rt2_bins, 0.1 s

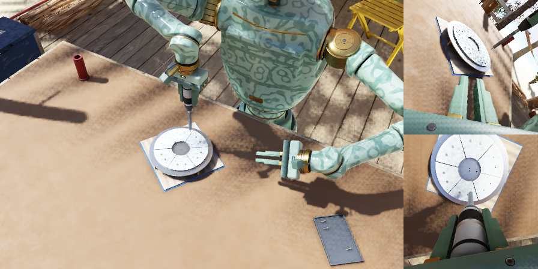R 477 -108 226, 0 1 -100, 1 -100 -1, 33. L 481 153 108, 16 -94 -31, -78 -31 55, 10. Base. Camera 1157 339 976, -57 -34 -75, -51 86 0

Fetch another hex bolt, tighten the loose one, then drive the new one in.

0 129 115 123 128 128 128 203 129 132 127 131 142 133 232 128 128 128
